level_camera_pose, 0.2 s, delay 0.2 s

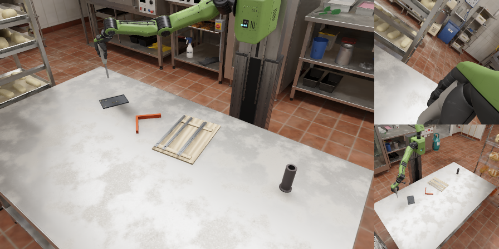R -489 627 1530, -5 99 9, -74 -10 67, 21, tips 15 17 124, 24 52 125, 6 54 125, -10 43 56. Base. Camera 845, 0 59 81, 100 0 0
R378657633495599509426490567021t500500500i500500500m500500500r500500500 B500500500

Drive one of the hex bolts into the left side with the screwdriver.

R378656630495600508425491566006t502521496i498489495m500491495
